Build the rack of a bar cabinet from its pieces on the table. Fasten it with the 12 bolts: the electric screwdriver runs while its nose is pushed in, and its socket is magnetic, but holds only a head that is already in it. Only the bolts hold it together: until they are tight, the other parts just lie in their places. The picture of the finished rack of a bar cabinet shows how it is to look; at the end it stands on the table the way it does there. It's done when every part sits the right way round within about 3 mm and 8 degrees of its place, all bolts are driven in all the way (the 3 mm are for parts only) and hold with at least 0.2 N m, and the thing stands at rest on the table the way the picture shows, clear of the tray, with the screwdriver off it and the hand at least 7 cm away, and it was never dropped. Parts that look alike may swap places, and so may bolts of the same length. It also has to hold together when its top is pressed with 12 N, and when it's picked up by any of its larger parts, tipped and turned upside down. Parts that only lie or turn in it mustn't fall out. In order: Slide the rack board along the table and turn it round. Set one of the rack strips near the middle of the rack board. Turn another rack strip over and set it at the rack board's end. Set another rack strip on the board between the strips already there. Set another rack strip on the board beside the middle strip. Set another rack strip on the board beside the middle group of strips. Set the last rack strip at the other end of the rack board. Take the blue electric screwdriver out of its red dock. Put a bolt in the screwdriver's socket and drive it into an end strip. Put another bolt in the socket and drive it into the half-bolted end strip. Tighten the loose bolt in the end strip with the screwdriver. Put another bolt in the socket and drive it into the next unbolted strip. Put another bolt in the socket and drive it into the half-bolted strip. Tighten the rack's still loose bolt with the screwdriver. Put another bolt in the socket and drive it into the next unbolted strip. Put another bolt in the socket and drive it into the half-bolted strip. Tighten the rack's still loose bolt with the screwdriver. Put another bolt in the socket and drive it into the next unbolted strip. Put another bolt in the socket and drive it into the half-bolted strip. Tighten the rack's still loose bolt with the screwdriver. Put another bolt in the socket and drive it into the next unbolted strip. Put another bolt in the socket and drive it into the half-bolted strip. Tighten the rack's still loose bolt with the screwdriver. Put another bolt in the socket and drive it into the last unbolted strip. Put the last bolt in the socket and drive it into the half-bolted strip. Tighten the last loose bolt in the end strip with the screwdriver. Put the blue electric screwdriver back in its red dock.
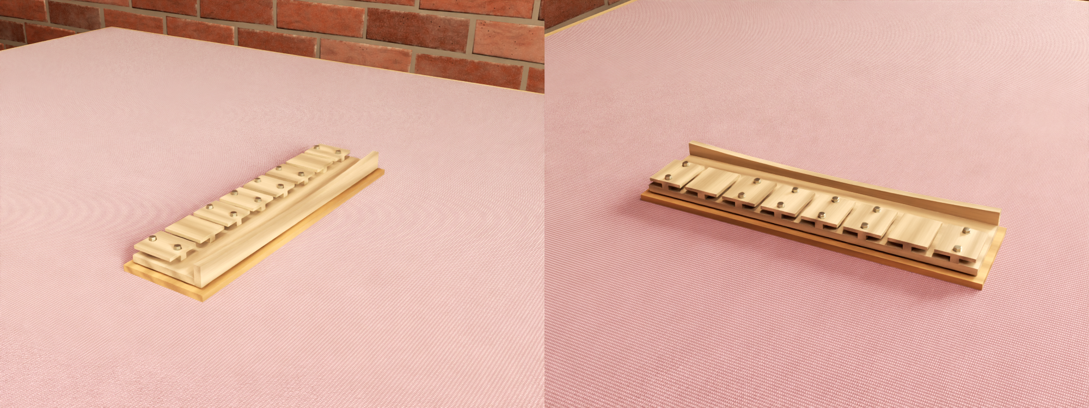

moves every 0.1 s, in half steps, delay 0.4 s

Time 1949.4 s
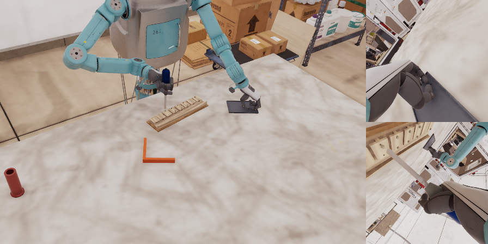C540 R500719566526502403597499526000t537563603i519534573m506533572e398695588 L602763597499600501402499518000t518464607i518442608m506457574e566716675

hold
hold
Rm499511485
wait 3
Rm500511485 Lt500498500i500501501
Lt500494500i500505501
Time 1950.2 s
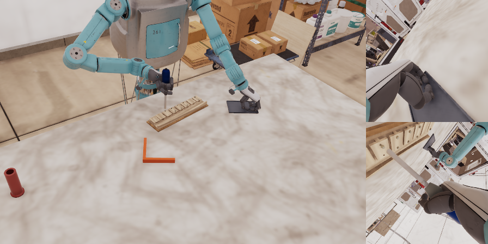C540 R500719566526502403597499526000t537563603i519534573m505533572e398695588 L602764597500600500401500517000t518464606i518442608m506457574e566716674

hold
Li501505500
Lt500501500i500501500
Lt500499498i500502498m500500499
Lt500498498i500503498m500500497
Rm501511485
Lm500500497
Lm500500497
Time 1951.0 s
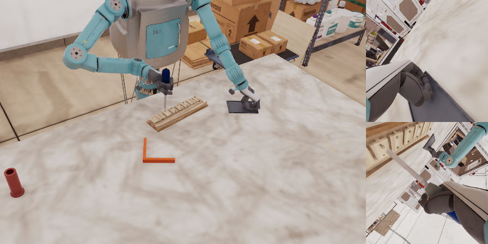C540 R500719566526502403597499526000t537563603i519534573m505533572e398695588 L602764597500600500401500517000t518459607i519446608m506457574e566716674

Lm500500497
Rm500511485 Lm500500497
L499502502t500498499i500502500m500500497
Ri503513484 L499500502t500499499
L499496502i500501500m500499500
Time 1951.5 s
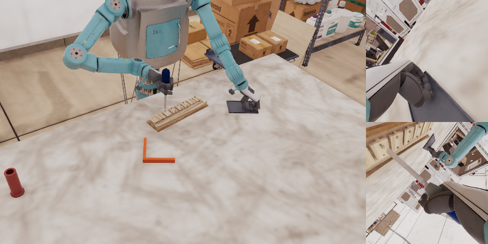C540 R500719566526502403597499526000t537563603i519534573m506533572e398695588 L602764597500600500401500517000t518459606i519446607m507456569e566716674

L499490502t500499500m500500501
L500484500m500500502
L502482501
L502488501m500500502
Ri502512483
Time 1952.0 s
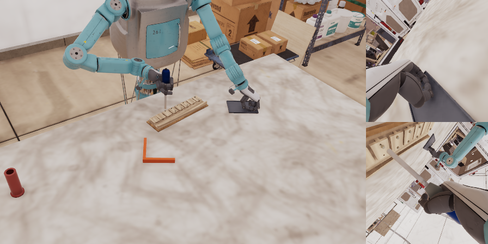C540 R500719566526502403597499526000t537563603i520534573m506533572e398695588 L601764597500600500401499517000t518460606i519447608m507456567e566716674

hold
hold
Rm499511485
hold
Lm500500501
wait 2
Rm500511485
